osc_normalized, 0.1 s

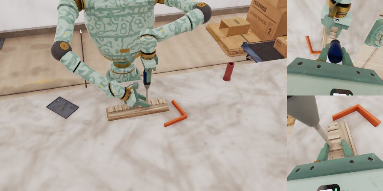R 471 55 791, 0 80 -59, 100 0 0, 40. L 457 62 949, 0 0 -100, -100 -1 0, 37. Base. Camera 1365 -165 1711, -71 16 -69, 22 98 0

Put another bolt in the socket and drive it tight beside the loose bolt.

[0.000, 0.000, 0.000, 0.000, 0.000, 0.000, 0.98, 0.006, 0.000, 0.034, 0.000, 0.000, 0.000, 0.51, 0.000, 0.000, 0.000]
